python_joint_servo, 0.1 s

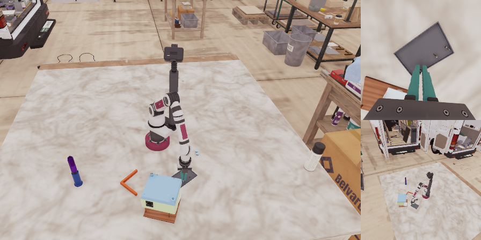R joints -63 40 109 -11 38 15, 178 338 36, 0 -2 -100, -62 78 -2, 6. Camera 1042 869 1292, -65 -43 -63, -57 82 3
arm.servo_j([-1.095, 0.692, 1.899, -0.188, 0.655, 0.268])
arm.gripper.move(0.006)

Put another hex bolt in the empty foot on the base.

arm.servo_j([-1.122, 0.692, 1.811, -0.312, 0.817, 0.180])
arm.gripper.move(0.000)
